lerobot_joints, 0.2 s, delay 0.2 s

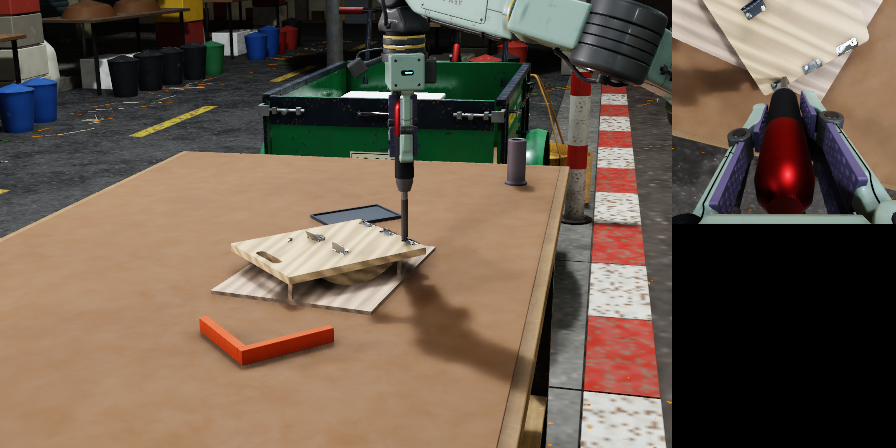R joints -71 106 77 104 70 98 -55, 674 128 193, -1 0 -100, 31 -95 0, 29. Torso joints 609. Base. Camera 386 1511 483, 27 -92 -28, -96 -27 -2
{"j1.pos": -70.9, "j2.pos": 106.1, "j3.pos": 76.8, "j4.pos": 104.1, "j5.pos": 70.3, "j6.pos": 98.4, "j7.pos": -54.5, "grip.pos": 25, "t1.pos": 609.0, "forward.pos": 0.0, "left.pos": 0.0, "turn_left.pos": 0.0}

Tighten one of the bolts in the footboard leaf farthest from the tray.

{"j1.pos": -70.8, "j2.pos": 106.2, "j3.pos": 76.9, "j4.pos": 104.2, "j5.pos": 70.5, "j6.pos": 98.4, "j7.pos": -54.6, "grip.pos": 12, "t1.pos": 608.9, "forward.pos": 0.0, "left.pos": 0.0, "turn_left.pos": 0.0}
